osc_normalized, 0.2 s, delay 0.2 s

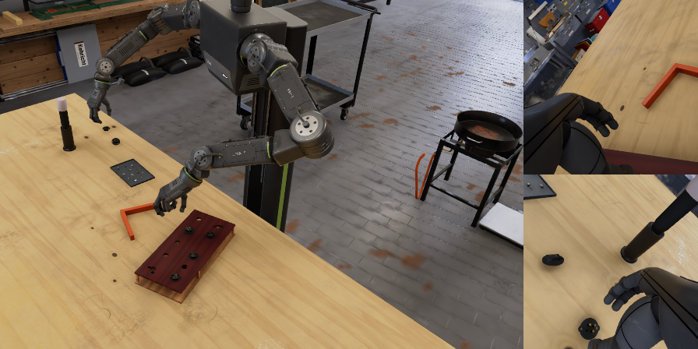R 395 -462 820, -23 -2 -97, 87 43 -22, 42, tips 12 12 104, 20 66 105, 5 67 105, -8 34 56, -18 33 50. L 404 292 902, 0 0 -100, -97 26 0, 42, tips 12 -12 104, 20 -67 106, 5 -67 105, -8 -34 55, -17 -33 50. Base. Camera 783 1307 1787, -45 -68 -57, -86 50 8

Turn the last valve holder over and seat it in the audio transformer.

[-0.023, -0.010, 0.010, -0.023, -0.051, -0.204, -0.05, 0.000, 0.000, 0.000, 0.000, 0.000, 0.000, 0.000, 0.000, 0.000, 0.000, 0.000, 0.000, 0.000, 0.000, 0.000, 0.000, 0.000, 0.000, 0.000, 0.000, 0.000, -0.04, 0.000, 0.000, 0.000, 0.000, 0.000, 0.000, 0.000, 0.000, 0.000, 0.000, 0.000, 0.000, 0.000, 0.000, 0.000, 0.000, 0.000, 0.000]
